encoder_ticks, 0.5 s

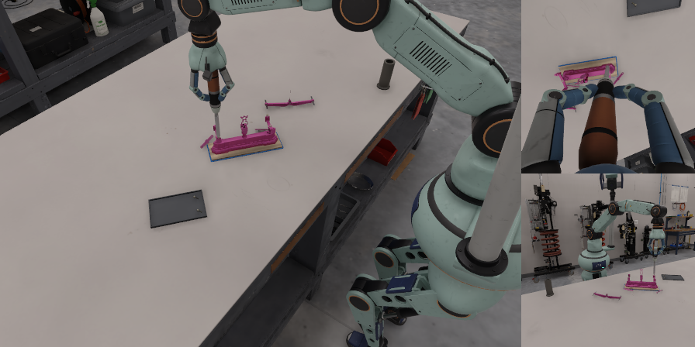R joints -17 44 52 -4 76 5, 608 178 233, 0 -2 -100, 97 22 -1, 22, tips 0 -25 145, 15 7 144, -14 7 144. Torso joints 253. Base. Camera -13 787 836, 42 -55 -73, -80 -60 -1
1856,2549,2638,2002,2910,2103,22,0,-25,145,15,7,144,-14,7,144,253,0,0,2048

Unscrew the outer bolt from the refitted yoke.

1863,2554,2626,2014,2928,2746,7,-1,5,128,-3,-8,130,10,-17,121,253,0,0,2048
